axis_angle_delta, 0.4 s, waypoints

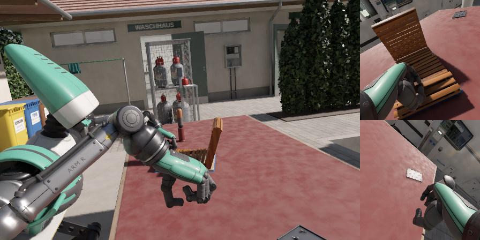R 488 -345 193, 0 0 -100, 100 -1 0, 13, tips 17 28 106, 17 67 108, 6 43 74, -10 40 66, -21 39 59. L 494 360 49, -9 -30 -95, -95 30 0, 2, tips 18 -33 107, 19 -56 109, 6 -44 66, -10 -41 59, -21 -41 54. Base. Camera 431 -795 481, 11 97 -22, 99 -14 -9

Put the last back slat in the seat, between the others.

right position: 0.0 0.0 0.0; gripper: 1.3; index: 0.0 0.0 0.0; middle: 0.0 0.0 0.0; ring: 0.0 0.0 -0.1; little: 0.0 0.0 0.0
left position: 0.2 0.1 -0.5; rotation: -0.82 0.07 0.57 3.5; gripper: 0.0; thumb: 0.0 -0.3 -0.2; index: 0.1 0.4 -0.2; ring: 0.0 0.0 0.0; little: 0.0 0.0 0.0
base: 0.0 0.0 0.0
